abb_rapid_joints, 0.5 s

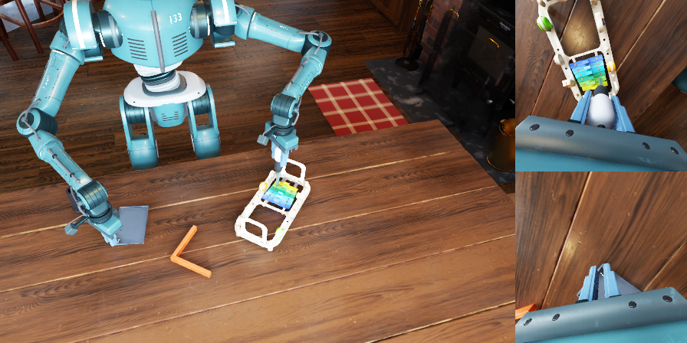R joints 51 33 -63 70 59 -82 82, 523 -243 33, -1 0 -100, -77 -64 1, 11. L joints 69 62 -79 104 79 -85 -30, 440 307 168, 0 0 -100, -95 -31 0, 34. Torso joints 445. Base. Camera 1309 -23 1074, -66 20 -72, 26 96 2
T_ROB_R: MoveAbsJ [50.5,32.9,-63.4,70.0,58.8,-81.8,81.7], vmax, fine, tool0;
T_ROB_R: g_MoveTo 11.2;
T_ROB_L: MoveAbsJ [68.7,61.6,-78.6,104.0,78.7,-85.3,-30.1], vmax, fine, tool0;
T_ROB_L: g_MoveTo 34.3;
Set_torso [445.3];
Set_base [0.0,0.0,0.0];

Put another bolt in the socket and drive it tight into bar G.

T_ROB_R: MoveAbsJ [50.6,32.8,-63.4,69.9,58.8,-81.9,81.7], vmax, fine, tool0;
T_ROB_L: MoveAbsJ [68.1,61.5,-78.8,103.6,78.3,-84.5,-30.3], vmax, fine, tool0;
T_ROB_L: g_MoveTo 0.0;
Set_base [-0.1,-0.2,0.0];
